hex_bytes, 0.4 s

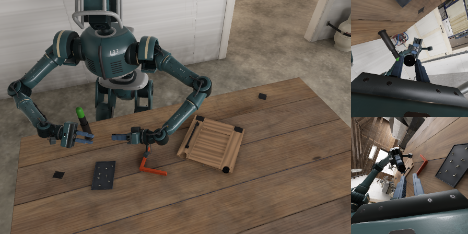R -382 934 732, 98 17 -13, -21 75 -63, 18. L -264 926 737, -98 17 13, -21 -66 -72, 30. Base. Camera 1847, 0 73 68, 100 0 0

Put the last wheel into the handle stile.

88C9846595495A680BD5E84A6FB4B2A94AB385DC2F800800800
